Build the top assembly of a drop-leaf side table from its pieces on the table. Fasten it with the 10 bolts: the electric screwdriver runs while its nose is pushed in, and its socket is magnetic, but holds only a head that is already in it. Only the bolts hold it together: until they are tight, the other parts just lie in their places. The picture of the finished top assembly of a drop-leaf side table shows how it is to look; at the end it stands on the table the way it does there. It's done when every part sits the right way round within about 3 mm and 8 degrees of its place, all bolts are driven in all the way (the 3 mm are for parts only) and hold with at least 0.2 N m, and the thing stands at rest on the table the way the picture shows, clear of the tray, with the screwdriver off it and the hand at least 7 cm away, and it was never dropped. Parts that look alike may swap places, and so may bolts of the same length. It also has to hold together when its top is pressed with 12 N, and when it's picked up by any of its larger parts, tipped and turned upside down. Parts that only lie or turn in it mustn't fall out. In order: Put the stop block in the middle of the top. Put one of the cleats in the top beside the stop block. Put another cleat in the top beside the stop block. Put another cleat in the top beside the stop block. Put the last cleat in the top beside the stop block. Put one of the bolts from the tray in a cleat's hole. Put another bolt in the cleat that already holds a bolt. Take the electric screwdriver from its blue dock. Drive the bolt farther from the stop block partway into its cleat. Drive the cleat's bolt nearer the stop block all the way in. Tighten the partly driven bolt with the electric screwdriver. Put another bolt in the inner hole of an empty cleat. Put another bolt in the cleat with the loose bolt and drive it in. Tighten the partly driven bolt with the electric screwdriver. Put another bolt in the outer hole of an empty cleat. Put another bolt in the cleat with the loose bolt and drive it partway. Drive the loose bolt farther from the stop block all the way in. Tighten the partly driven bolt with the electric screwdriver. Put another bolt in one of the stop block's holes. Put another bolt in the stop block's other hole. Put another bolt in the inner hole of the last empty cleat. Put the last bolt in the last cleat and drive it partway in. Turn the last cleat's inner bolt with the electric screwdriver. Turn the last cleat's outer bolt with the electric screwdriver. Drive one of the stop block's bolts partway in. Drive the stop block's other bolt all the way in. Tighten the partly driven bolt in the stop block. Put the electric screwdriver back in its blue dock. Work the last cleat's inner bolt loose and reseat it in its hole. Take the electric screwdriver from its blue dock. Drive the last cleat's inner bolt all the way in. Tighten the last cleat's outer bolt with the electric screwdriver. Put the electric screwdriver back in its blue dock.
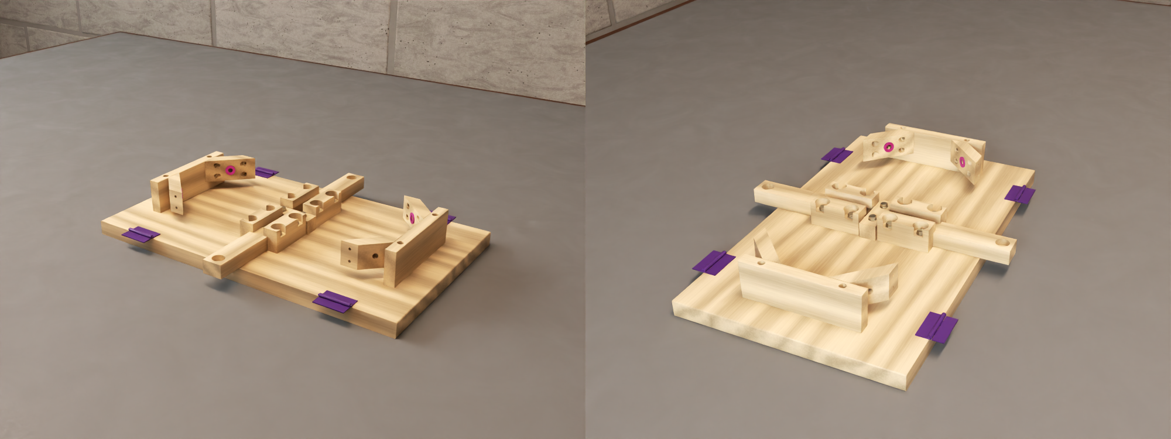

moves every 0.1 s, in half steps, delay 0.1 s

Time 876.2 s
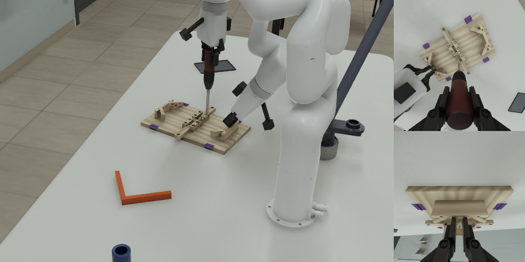C531 R534708616453584528448499415011e594586670 L517667639498600501450498587034e556586541

L500500500
hold
hold
hold
hold
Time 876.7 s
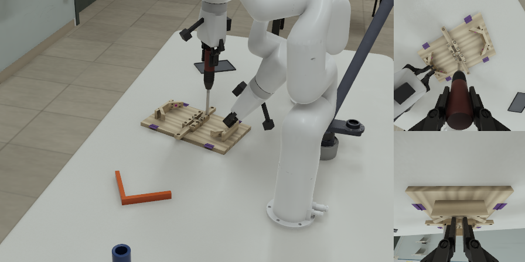C531 R534708616453584528448499415011e594586670 L517667639498600501450498587034e556586540

hold
hold
hold
hold
hold
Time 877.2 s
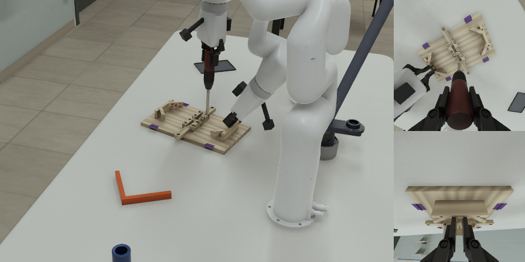C531 R534708616453584528448499415011e594586670 L517667639498600501450498587034e556586541

hold
hold
hold
hold
hold
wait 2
